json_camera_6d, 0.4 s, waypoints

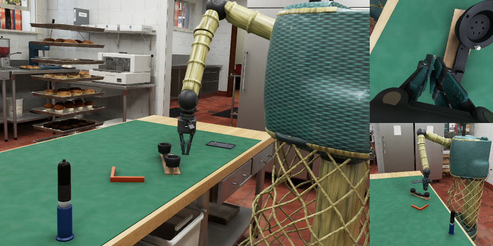R 4 120 1656, -4 95 30, -100 -6 3, 6. Base. Camera 523, 5 -98 -20
{"arm": {"position": [0.004, 0.120, 1.656], "rotation": [-0.045, 0.295, -0.954, -0.998, -0.056, 0.030], "gripper": 0.006}, "base": [0.000, 0.000, 0.000]}

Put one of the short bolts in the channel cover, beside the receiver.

{"arm": {"position": [0.000, 0.123, 1.647], "rotation": [0.008, 0.279, -0.960, -0.999, -0.045, -0.021], "gripper": 0.000}, "base": [0.000, 0.000, 0.000]}
